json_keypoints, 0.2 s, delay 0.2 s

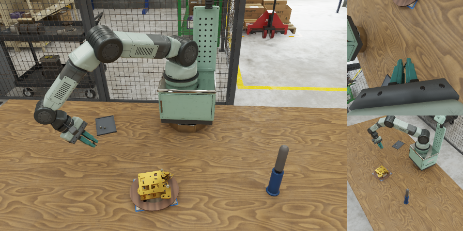R 315 -371 106, -22 54 -81, 81 -36 -46, 11. Camera 1105 63 806, -82 -10 -57, -10 99 -3
{"arm": {"points": [340.7, -436.1, 203.7, 302.2, -365.8, 113.1, 327.1, -376.8, 99.1]}}

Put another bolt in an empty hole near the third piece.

{"arm": {"points": [408.9, -366.0, 220.0, 375.3, -312.3, 117.5, 389.1, -324.0, 108.9]}}
